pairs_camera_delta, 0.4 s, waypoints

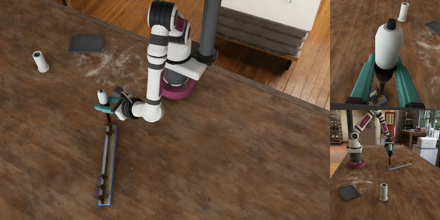R -218 -23 1132, -75 -11 65, 51 -72 47, 30. Camera 1848, -1 -55 -84

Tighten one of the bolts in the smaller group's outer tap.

position x=-3 y=-5 z=+1 rotation rx=+0.0 ry=-0.1 rz=-0.4 grip=-30
